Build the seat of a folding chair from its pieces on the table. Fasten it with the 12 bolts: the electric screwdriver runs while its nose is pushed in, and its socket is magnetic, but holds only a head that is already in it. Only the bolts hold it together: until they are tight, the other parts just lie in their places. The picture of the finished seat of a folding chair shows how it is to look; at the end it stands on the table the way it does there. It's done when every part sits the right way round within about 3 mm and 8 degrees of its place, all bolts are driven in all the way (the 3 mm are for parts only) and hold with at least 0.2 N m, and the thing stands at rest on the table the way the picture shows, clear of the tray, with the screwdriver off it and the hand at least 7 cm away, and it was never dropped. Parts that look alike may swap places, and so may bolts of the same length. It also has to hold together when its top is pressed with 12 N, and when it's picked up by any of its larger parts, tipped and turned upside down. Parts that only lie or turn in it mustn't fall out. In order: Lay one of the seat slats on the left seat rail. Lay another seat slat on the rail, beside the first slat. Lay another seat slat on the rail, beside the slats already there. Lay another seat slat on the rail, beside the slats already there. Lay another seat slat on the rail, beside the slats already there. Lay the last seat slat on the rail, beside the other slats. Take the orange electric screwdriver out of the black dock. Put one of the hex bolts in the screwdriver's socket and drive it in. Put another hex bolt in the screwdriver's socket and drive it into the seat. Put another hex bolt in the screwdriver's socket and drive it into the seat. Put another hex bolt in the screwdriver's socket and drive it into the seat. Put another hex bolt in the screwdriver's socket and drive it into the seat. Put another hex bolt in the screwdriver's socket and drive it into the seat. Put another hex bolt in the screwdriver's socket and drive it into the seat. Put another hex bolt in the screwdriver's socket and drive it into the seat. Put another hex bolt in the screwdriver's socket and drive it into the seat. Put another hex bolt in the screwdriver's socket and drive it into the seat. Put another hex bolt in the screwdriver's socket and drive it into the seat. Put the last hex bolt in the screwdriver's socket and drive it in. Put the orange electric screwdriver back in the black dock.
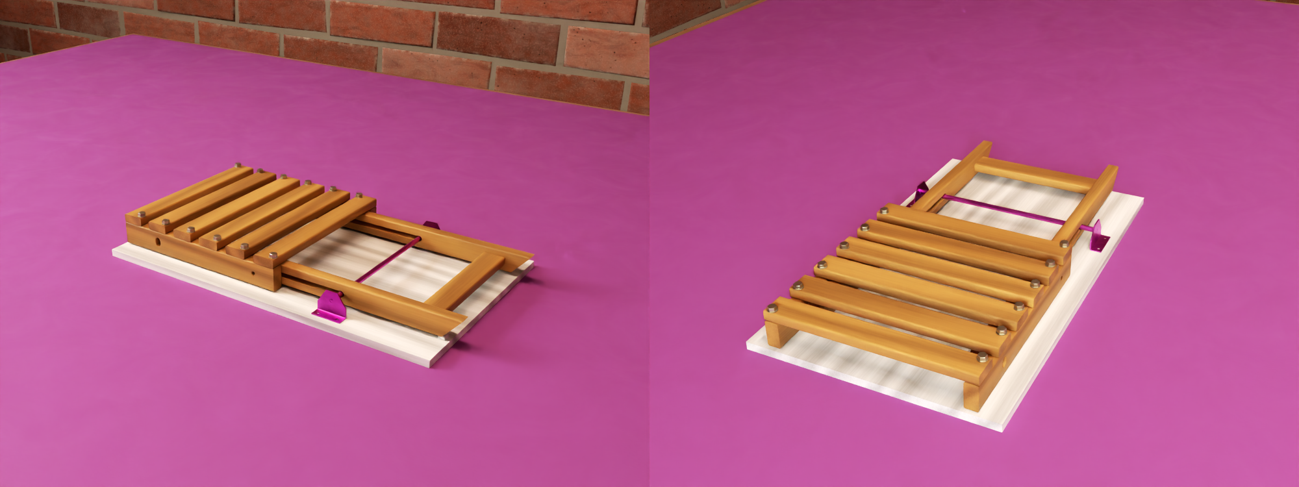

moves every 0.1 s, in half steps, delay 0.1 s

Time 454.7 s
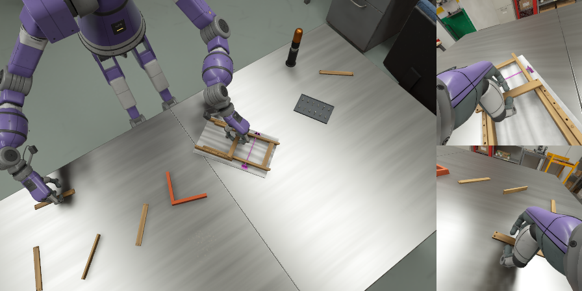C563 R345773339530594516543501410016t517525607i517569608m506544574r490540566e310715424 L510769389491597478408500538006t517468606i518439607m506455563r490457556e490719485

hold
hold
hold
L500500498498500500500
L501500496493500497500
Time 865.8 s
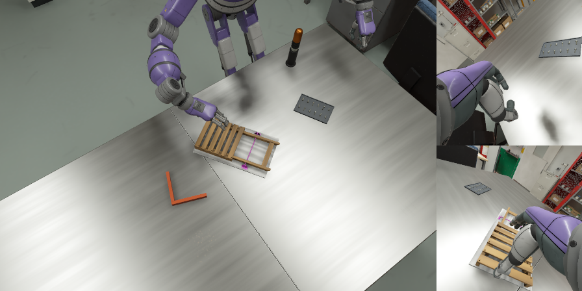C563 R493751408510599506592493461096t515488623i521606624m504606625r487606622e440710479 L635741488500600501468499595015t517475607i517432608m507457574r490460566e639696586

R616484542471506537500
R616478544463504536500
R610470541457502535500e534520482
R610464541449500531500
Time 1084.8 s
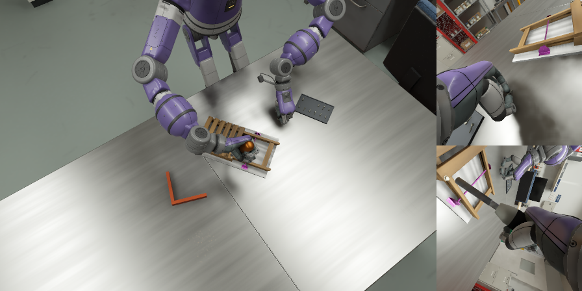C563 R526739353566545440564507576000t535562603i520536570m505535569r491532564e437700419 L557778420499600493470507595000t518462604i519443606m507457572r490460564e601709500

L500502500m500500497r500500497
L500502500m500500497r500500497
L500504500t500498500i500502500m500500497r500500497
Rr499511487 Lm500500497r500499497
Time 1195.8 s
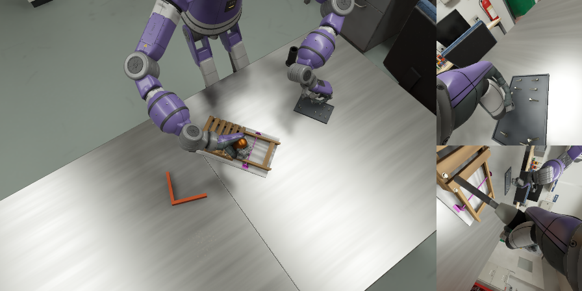C563 R520739355567543440565505576000t535564603i520537570m505536569r491532563e430698422 L599772436507600498401507485000t518459606i519446607m507455563r490457556e604700494

Rt498505497
hold
Rt499503498
Rt500502499
Rt500501499r500512490
Rt499502499
hold
hold
Rt498504498r499512490
hold
Rt499503498
Rt499502499 Lt500495497
hold
Rr498512490
Ri502509485
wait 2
R500492500 L500492500
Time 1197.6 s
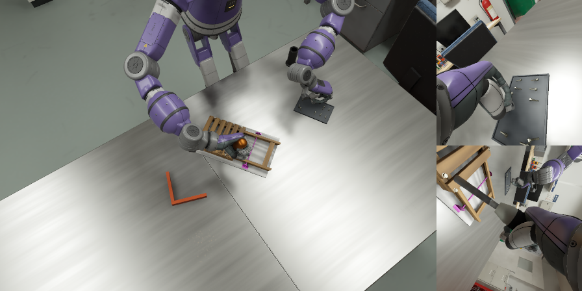C563 R520739355567543440565505576000t535563603i520536570m505536569r491532563e430698422 L599772436507600498401507485000t517459606i519446607m507455563r490457556e604700494

R498484500 L500482500
R500474502 L500468500498502502500
R503470507501500496500 L496458497495504503500
R508468514501502492500 L487450493488508510500e526472515
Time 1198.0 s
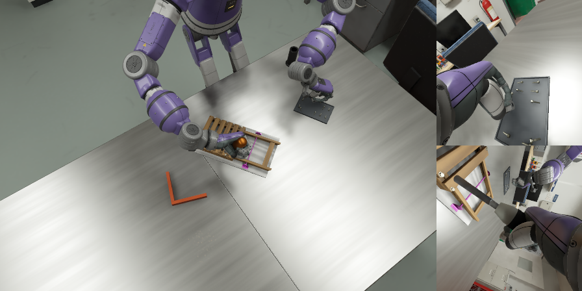C563 R520735356567543440565505576000t535563603i520536570m505536569r491532563e429696422 L599768436507600497401506486000t517459606i519446607m507455563r490457556e607698495

R512470521503502486500 L480444488481514515500
R517466528504504480500 L470446484471524523500
R518464534503504474500 L461456480464532528500
R521462539503506472500 L452462475458538531500
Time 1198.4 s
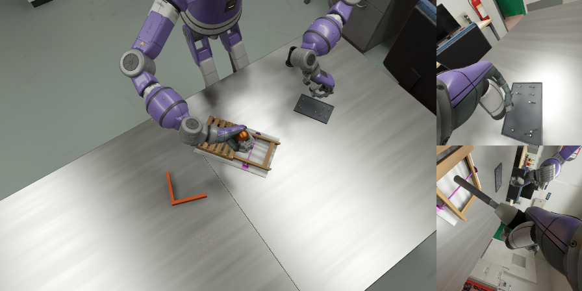C563 R524727361571533438567494574000t535563603i520536570m505535569r491532563e425698425 L592756432490597478401490502000t517459606i519446607m507455563r490457556e614693503

R523464539503506472500 L445468469456542528500
R525464539504506470500i501509486 L438476462454544526500e517498550
R525468539504506470500 L433484459453546522500
R525472539504506470500 L425488457452546519500
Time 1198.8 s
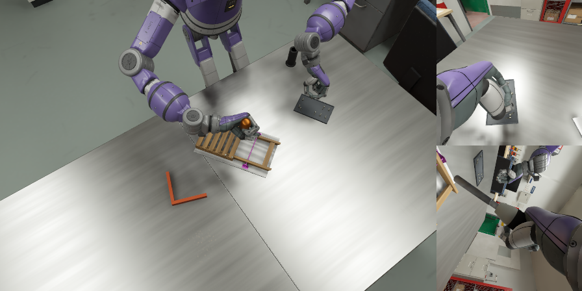C563 R528720368574521436567480571000t535563603i520536570m505535569r491532563e424704431 L581750425466585459408479532000t517459606i519446607m507455563r490457556e617692513

R525474537504506468500 L418494458450546519500
R525476537504506468500r499512491 L418502458450544517500e483544517
R523478541504506466500 L416510458448542517500
R523480541504506468500 L422514463450536517500
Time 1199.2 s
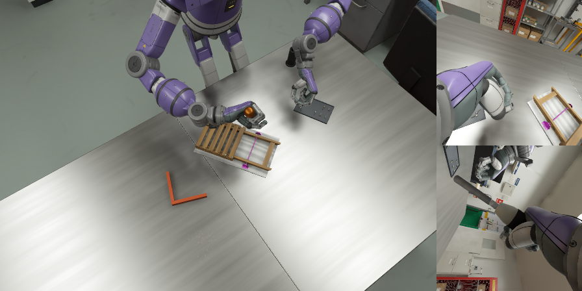C563 R533715376574506433564464568000t535563603i520536570m505536569r491532563e428716441 L563748416442563448426485566000t517459605i519447607m507455563r490457556e614701517

R521482539503506472500 L433514469456530516500
R524490535503504476500 L449514478465522512500
R525504531501504482500 L466514487476514508500
R522516523502502490500 L481512494487506506500i501506497
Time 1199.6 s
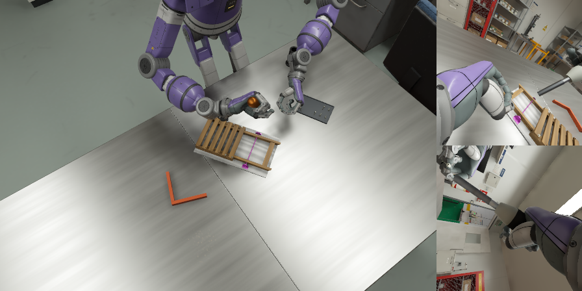C563 R539712384571492430558450564000t535563603i520536570m505536569r491532563e435726450 L549750410426540447442500582000t517459605i519447607m507455563r490457556e604715520

R519520516501500496500 L492506499495502503500
R515518509
R511514506
R506508503 Li501505497
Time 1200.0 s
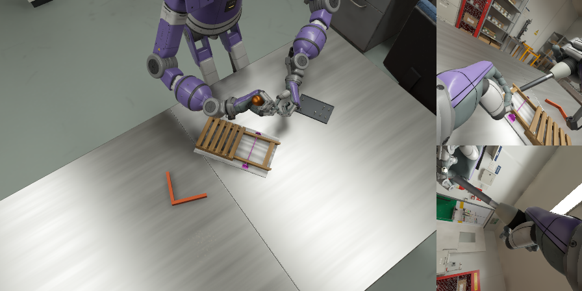C563 R542715386571490430557449564000t535563603i520536570m505536569r491532563e439729453 L548751409424538447443501582000t517459606i519447607m507455563r490457556e602717520

R502504502502500500500
hold
L500498500
Rr500512490
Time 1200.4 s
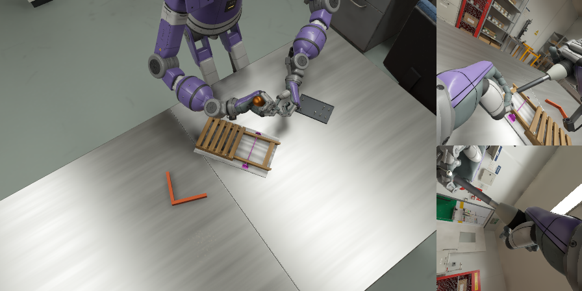C563 R542716386571491430557449564000t535563603i520536570m505536569r491532563e440729453 L548751409425538447443501582000t517459605i519447607m507455563r490457556e602717520

hold
hold
hold
Rr499512490
hold
hold
hold
hold
hold
Rr498512491
Lt501495497
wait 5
R501500504500502500500r499512490
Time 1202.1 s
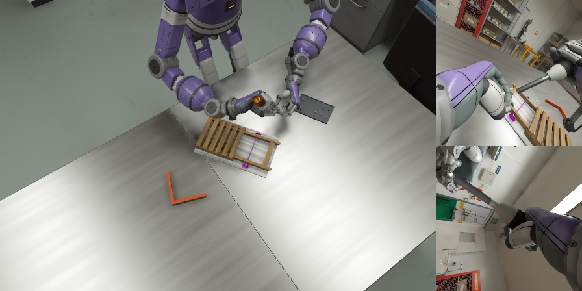C563 R542716386571490430557449564000t535563603i520536570m505535569r491532563e439729453 L548751409425538447443501582000t517459605i519447607m507455563r490457556e602717520

R502504511496504499500
R502506511
R503506507i502509486
R500506500506508503500m500510488
